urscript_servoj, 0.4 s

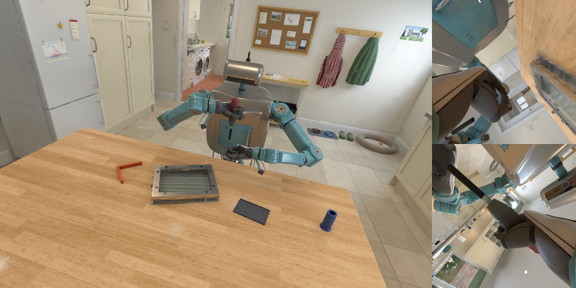R joints 89 22 -48 96 -44 53 48, 488 74 1156, 33 94 0, -94 33 4, 0, tips 35 63 103, 20 35 70, 5 35 69. L joints 60 46 -54 115 129 -45 -147, 467 12 919, 50 -85 -17, 86 51 -1, 0, tips 18 -39 106, 19 -52 108, 7 -44 70. Torso joints 170. Base. Camera 1406 153 1501, -86 -18 -48, -26 96 10
servoj([1.5618, 0.3914, -0.8362, 1.6713, -0.7596, 0.9279, 0.8305]) # right
rq_move(255) # right
set_thumb([0.035, 0.063, 0.103]) # right
set_index([0.020, 0.035, 0.070]) # right
set_middle([0.005, 0.035, 0.069]) # right
servoj([1.0553, 0.8090, -0.9375, 2.0091, 2.2588, -0.7833, -2.5741]) # left
rq_move(255) # left
set_thumb([0.018, -0.039, 0.106]) # left
set_index([0.019, -0.052, 0.108]) # left
set_middle([0.007, -0.044, 0.070]) # left
set_torso([0.170])
set_base([0.000, 0.000, 0.0000])

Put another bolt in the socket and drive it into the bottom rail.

servoj([1.5671, 0.3924, -0.8389, 1.6701, -0.7597, 0.9294, 0.8373]) # right
set_thumb([0.034, 0.065, 0.102]) # right
set_index([0.021, 0.046, 0.055]) # right
set_middle([0.006, 0.045, 0.059]) # right
servoj([1.0367, 0.7995, -0.9146, 2.0008, 2.2781, -0.8029, -2.6214]) # left
set_thumb([0.018, -0.040, 0.106]) # left
set_index([0.019, -0.051, 0.107]) # left
set_middle([0.007, -0.044, 0.069]) # left
